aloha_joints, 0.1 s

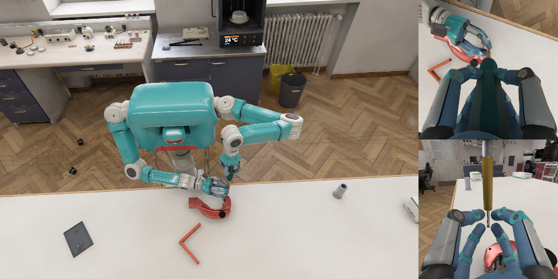R joints 32 -3 -62 82 -134 7 -67, 342 257 871, 26 97 0, 68 -18 -71, 17, tips 0 -16 123, 15 0 123, 0 15 123, -15 0 123. L joints 76 75 -46 127 -71 102 -135, 344 267 1047, -1 -1 -100, -89 46 0, 25, tips 0 20 122, 19 0 123, 0 -19 123, -20 0 123. Torso joints 412. Base. Camera 956 196 1930, -67 -1 -74, 2 100 -4
[1.333, 1.307, -0.807, 2.219, -1.240, 1.787, -2.355, 0.20, 0.000, 0.020, 0.122, 0.019, 0.000, 0.123, 0.000, -0.019, 0.123, -0.020, 0.000, 0.123, 0.556, -0.060, -1.089, 1.437, -2.331, 0.117, -1.161, 0.14, 0.000, -0.016, 0.123, 0.015, 0.000, 0.123, 0.000, 0.015, 0.123, -0.015, 0.000, 0.123, 0.412, 0.000, 0.000, 0.000]

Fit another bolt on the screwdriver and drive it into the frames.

[1.336, 1.307, -0.806, 2.218, -1.236, 1.790, -2.354, 0.08, 0.001, 0.002, 0.113, -0.010, -0.003, 0.105, 0.003, 0.009, 0.106, 0.007, -0.003, 0.106, 0.555, -0.060, -1.090, 1.437, -2.331, 0.117, -1.161, 0.16, 0.000, -0.017, 0.123, 0.016, 0.000, 0.124, 0.000, 0.016, 0.124, -0.017, 0.000, 0.123, 0.412, 0.000, 0.000, 0.000]
